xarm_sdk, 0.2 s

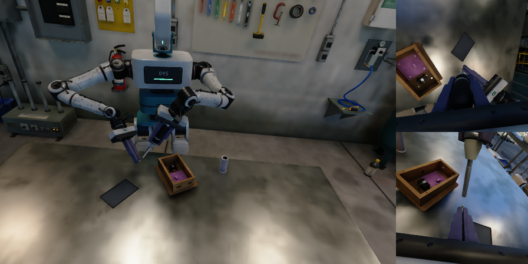R 486 -143 131, 64 43 -63, 71 -65 28, 2. L 510 -57 262, -10 -49 -87, 1 -87 49, 34. Base. Camera 1312 -71 855, -80 20 -56, 19 98 9
right.set_servo_cartesian([486.1, -143.4, 130.8, 156.2, -46.2, 65.3])
right.set_gripper_position(11)
left.set_servo_cartesian([510.3, -57.2, 262.5, 150.7, 5.6, -2.3])
left.set_gripper_position(226)
base.move(0.0, 0.0, 0.0)

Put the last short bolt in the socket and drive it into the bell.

right.set_servo_cartesian([484.5, -137.8, 139.8, 156.1, -46.3, 65.3])
right.set_gripper_position(0)
left.set_servo_cartesian([510.1, -57.0, 263.6, 150.7, 5.6, -2.3])
left.set_gripper_position(161)
